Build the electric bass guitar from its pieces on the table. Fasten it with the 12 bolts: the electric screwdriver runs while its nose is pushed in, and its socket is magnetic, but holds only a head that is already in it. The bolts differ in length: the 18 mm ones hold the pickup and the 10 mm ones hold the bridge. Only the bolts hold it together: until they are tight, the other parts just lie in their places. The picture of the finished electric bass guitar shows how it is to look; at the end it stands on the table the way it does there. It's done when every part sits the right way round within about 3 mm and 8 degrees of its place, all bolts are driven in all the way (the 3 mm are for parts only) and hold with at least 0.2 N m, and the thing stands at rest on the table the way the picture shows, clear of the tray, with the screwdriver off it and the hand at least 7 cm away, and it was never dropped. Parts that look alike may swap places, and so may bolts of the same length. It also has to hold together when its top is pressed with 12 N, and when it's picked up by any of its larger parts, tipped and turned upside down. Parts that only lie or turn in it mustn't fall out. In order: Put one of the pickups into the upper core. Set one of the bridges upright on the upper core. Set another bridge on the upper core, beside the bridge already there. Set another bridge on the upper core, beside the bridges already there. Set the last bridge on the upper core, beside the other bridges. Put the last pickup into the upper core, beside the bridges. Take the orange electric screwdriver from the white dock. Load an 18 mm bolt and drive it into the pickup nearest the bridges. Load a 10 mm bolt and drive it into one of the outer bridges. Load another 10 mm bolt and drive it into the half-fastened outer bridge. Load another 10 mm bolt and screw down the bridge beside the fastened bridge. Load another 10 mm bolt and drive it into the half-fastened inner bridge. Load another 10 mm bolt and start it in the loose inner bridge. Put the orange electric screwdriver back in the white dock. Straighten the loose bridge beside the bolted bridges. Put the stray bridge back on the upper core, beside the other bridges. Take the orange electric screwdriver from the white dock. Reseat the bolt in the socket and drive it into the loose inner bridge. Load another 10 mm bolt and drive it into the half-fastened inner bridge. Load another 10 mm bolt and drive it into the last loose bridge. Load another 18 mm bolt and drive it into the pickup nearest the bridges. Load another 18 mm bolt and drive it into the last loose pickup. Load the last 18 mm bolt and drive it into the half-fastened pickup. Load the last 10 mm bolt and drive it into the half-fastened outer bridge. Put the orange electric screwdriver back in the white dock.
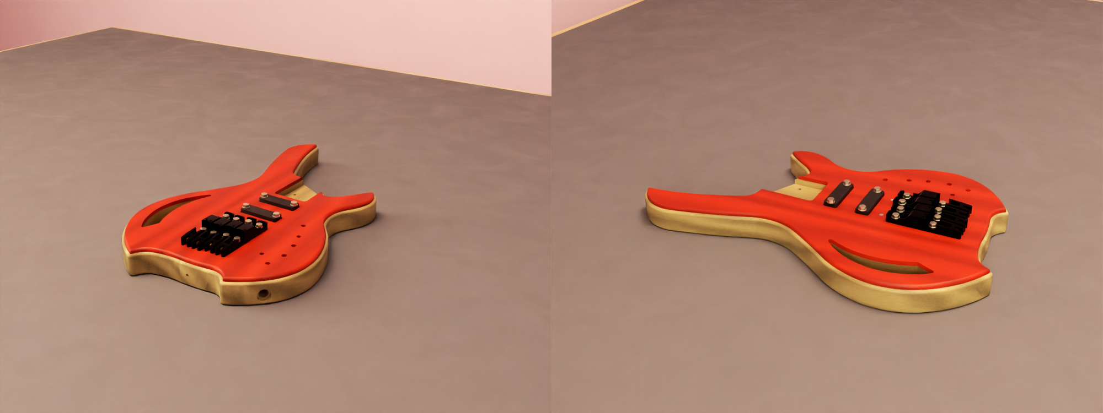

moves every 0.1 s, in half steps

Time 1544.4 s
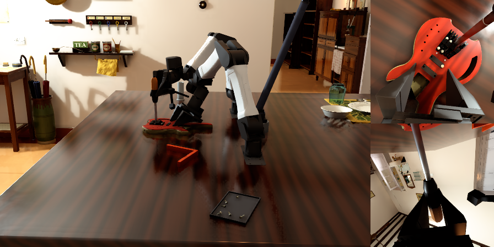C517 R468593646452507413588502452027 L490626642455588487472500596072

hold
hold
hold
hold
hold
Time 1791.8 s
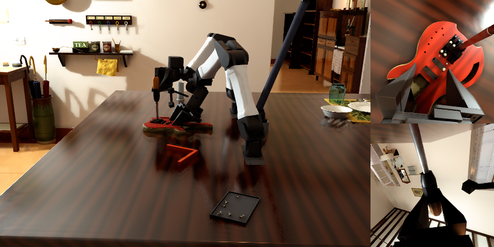C517 R469588651457497410590504457027 L489626643454588488475500597072

hold
hold
hold
hold
hold
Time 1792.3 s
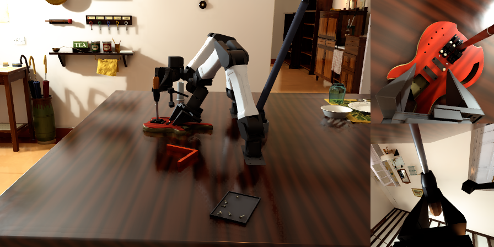C517 R469588651457498410590504457027 L489626643454588488475500597072

hold
hold
hold
hold
hold
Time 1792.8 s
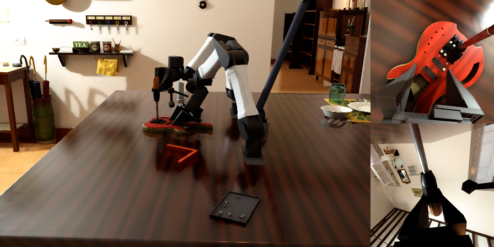C517 R469589651457498410590504457027 L489626643454588488475500597072

hold
hold
hold
hold
hold
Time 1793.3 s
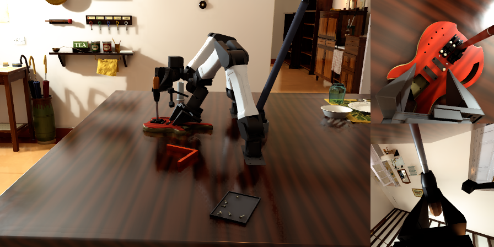C517 R469589651457498410590503457027 L489626643454588488475500597072

hold
hold
hold
hold
hold
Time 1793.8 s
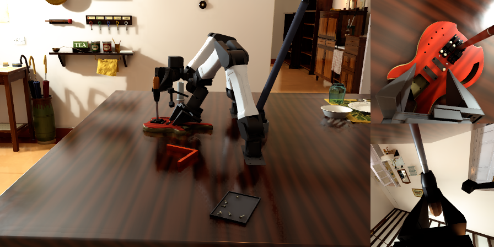C517 R469589651457498410590503457027 L489626643454588488475500597072

hold
hold
hold
hold
R513462492
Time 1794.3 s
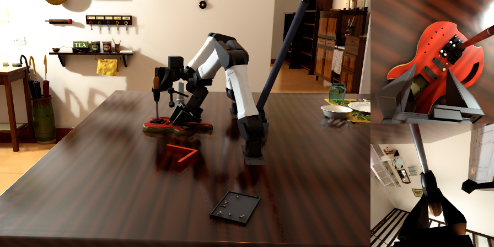C517 R469589651457498410590503457027 L489626643454588488475500597072

hold
hold
hold
hold
hold
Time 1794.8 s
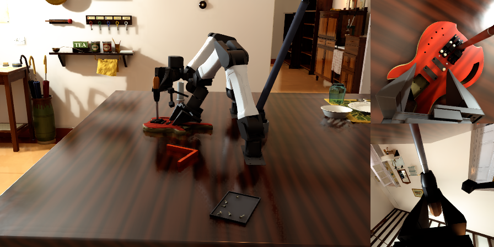C517 R469589651457498410590503457027 L489626643454588488475500597072

hold
hold
hold
hold
hold
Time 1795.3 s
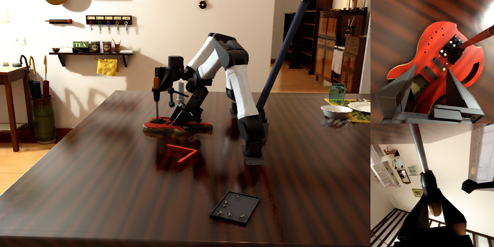C517 R469589651457498410590503457027 L489626643454588488475500597072

hold
hold
hold
hold
hold
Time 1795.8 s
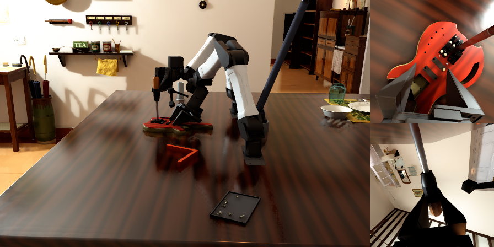C517 R469589651457499410590503457027 L489626643454588488475500597072

hold
hold
hold
hold
hold
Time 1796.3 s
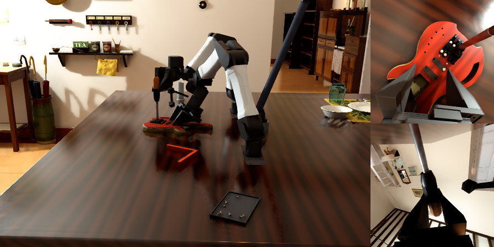C517 R469589651457499410590503457027 L489626643454588488475500597072

hold
hold
hold
hold
hold
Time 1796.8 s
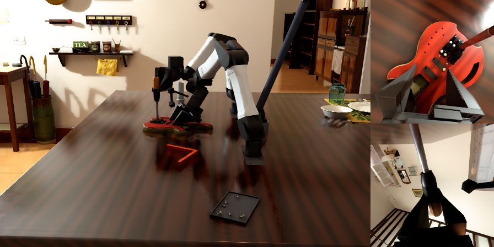C517 R469589651457499410590503457027 L489626643454588488475500597072

hold
hold
hold
hold
hold
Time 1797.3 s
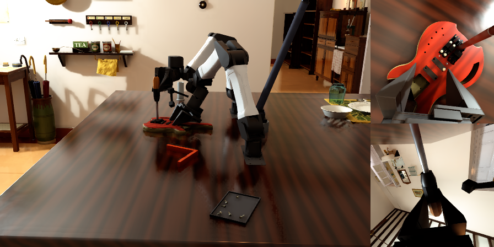C517 R469589651457499410590503457027 L489626643454588488475500597072

hold
hold
hold
hold
hold
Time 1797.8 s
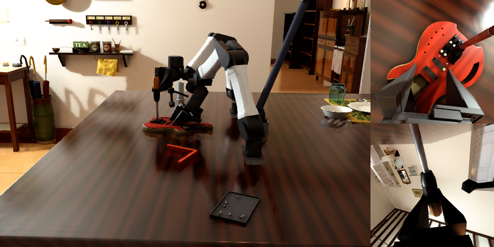C517 R469589651457499410590503457027 L489626643454588488475500597072

hold
hold
hold
hold
hold
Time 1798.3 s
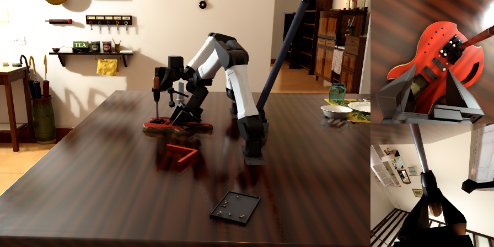C517 R469589651457499410590503457027 L489626643454588488475500597072

hold
hold
hold
hold
hold
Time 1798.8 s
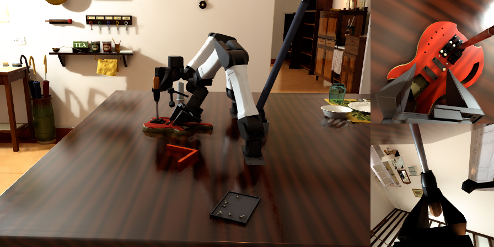C517 R469589651457499410590503457027 L489626643454588488475500597072

hold
hold
hold
hold
hold
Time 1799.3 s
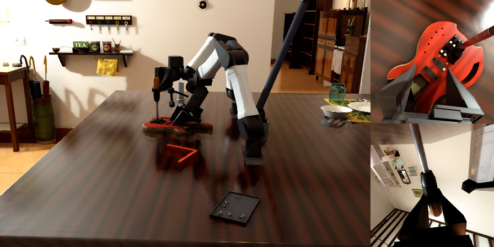C517 R469589651457499410590503457027 L489626643454588488475500597072

hold
hold
hold
hold
hold
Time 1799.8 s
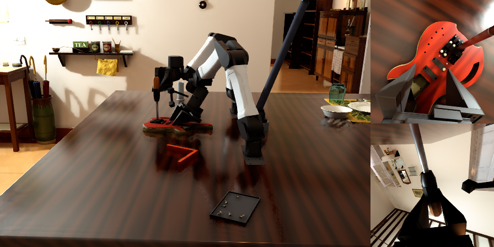C517 R469589651457499410590503457027 L489626643454588488475500597072

hold
hold
hold
hold
hold
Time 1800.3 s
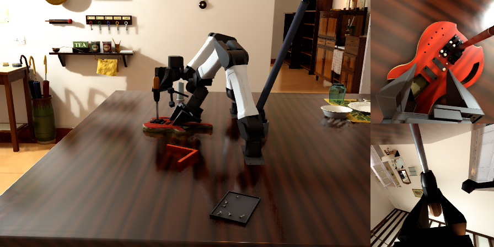C517 R469589651457499410590503457027 L489626643454588488475500597072

hold
hold
hold
hold
hold
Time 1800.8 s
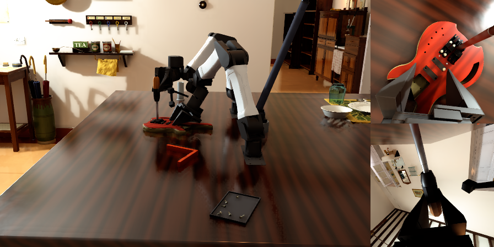C517 R469589651457499410590503457027 L489626643454588488475501597072

hold
hold
hold
hold
hold
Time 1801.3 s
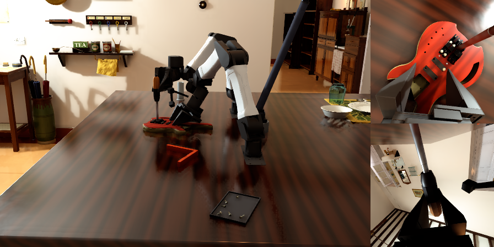C517 R469589651457499410590503457027 L489626643454588488475501597072

hold
hold
hold
hold
hold
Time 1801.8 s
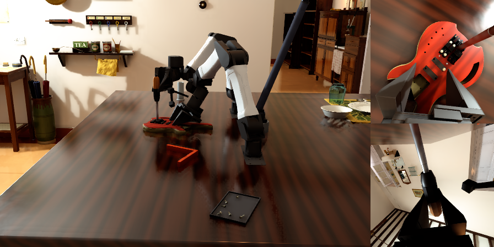C517 R469589651457499410590503457027 L489626643454588488475501597072

hold
hold
hold
hold
hold
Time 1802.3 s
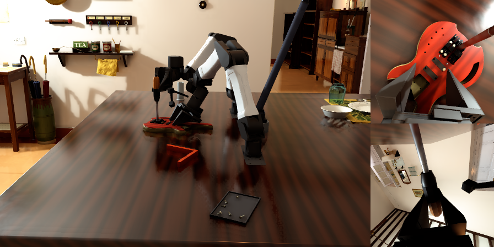C517 R469589651457499410590503457027 L489626643454588488475501597072

hold
hold
hold
hold
hold
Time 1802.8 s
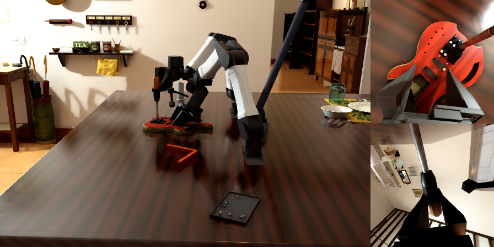C517 R469589651457499410590503457027 L489626643454588488475501597072

hold
hold
hold
hold
hold
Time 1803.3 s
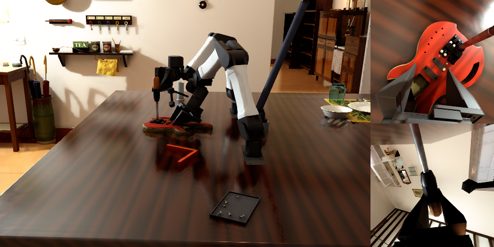C517 R469589651457499410590503457027 L489626643454588488475501597072

hold
hold
hold
hold
hold
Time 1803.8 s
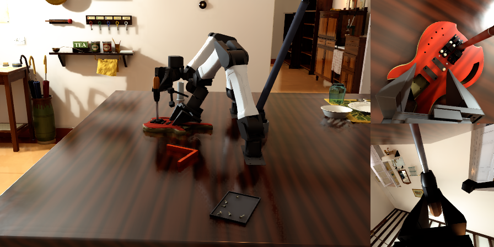C517 R469589651457499410590503457027 L489626643454588488475501597072

hold
hold
hold
hold
hold
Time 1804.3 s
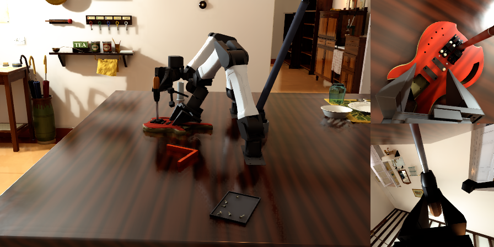C517 R469589651457499410590503457027 L489626643454588488475501597072

hold
hold
hold
hold
hold
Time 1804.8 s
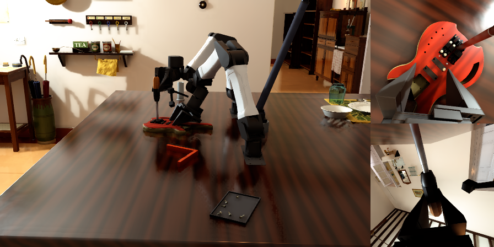C517 R469589651457499410590503457027 L489626643454588488475501597072

hold
hold
hold
hold
hold
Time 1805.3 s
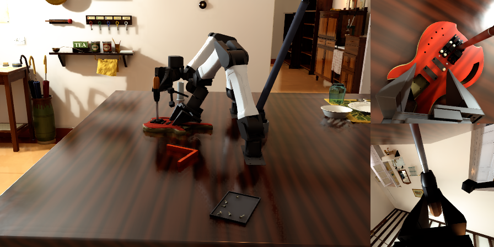C517 R469589651457499410590503457027 L489626643454588488475501597072

hold
hold
hold
hold
hold
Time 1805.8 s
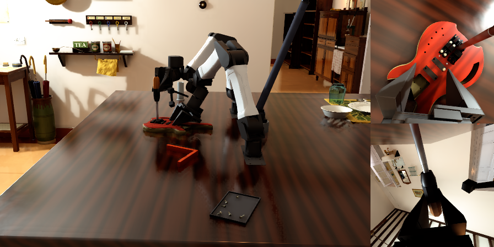C517 R469589651457499410590503457027 L489626643454588488475501597072

hold
hold
hold
hold
hold
